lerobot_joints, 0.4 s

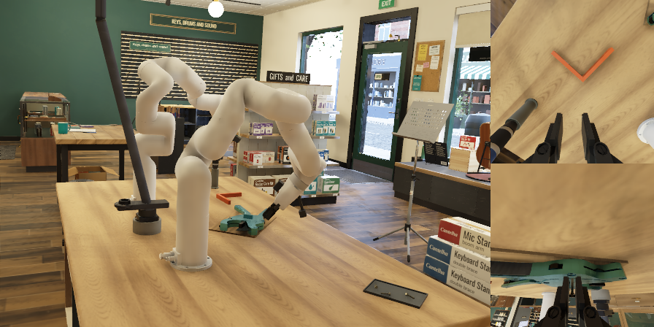R joints -10 29 30 114 17 65 42, 438 -105 829, -50 34 -79, -56 -83 -1, 8. L joints -80 -30 59 135 28 64 98, 432 431 963, 0 0 -100, -69 -72 0, 26. Camera -349 -1552 1293, 42 89 -17, 91 -41 6
{"right_j1.pos": -10.5, "right_j2.pos": 28.8, "right_j3.pos": 30.2, "right_j4.pos": 114.2, "right_j5.pos": 17.3, "right_j6.pos": 65.1, "right_j7.pos": 42.5, "right_grip.pos": 9, "left_j1.pos": -80.3, "left_j2.pos": -30.0, "left_j3.pos": 58.7, "left_j4.pos": 135.2, "left_j5.pos": 28.3, "left_j6.pos": 64.4, "left_j7.pos": 97.5, "left_grip.pos": 29}

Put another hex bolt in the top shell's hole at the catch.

{"right_j1.pos": -10.0, "right_j2.pos": 29.1, "right_j3.pos": 30.2, "right_j4.pos": 114.3, "right_j5.pos": 16.9, "right_j6.pos": 64.2, "right_j7.pos": 42.5, "right_grip.pos": 7, "left_j1.pos": -80.3, "left_j2.pos": -30.0, "left_j3.pos": 58.7, "left_j4.pos": 135.2, "left_j5.pos": 28.3, "left_j6.pos": 64.4, "left_j7.pos": 97.5, "left_grip.pos": 29}
